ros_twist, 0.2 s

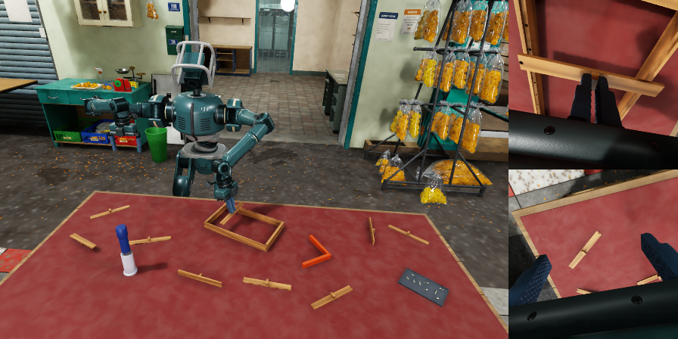R 400 -250 1037, 0 0 -100, 0 100 0, 110. L 545 268 833, 9 25 -97, -92 40 2, 7. Base. Camera 1646 427 1625, -88 -5 -47, -8 100 3

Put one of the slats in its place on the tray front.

right_twist: {linear: {x: 0.000, y: 0.000, z: 0.000}, angular: {x: 0.00, y: 0.00, z: 0.00}}
right_gripper: {position: 0.110}
left_twist: {linear: {x: 0.002, y: 0.002, z: -0.022}, angular: {x: 0.00, y: 0.00, z: 0.00}}
left_gripper: {position: 0.000}
cmd_vel: {linear: {x: 0.000, y: 0.000}, angular: {z: 0.00}}
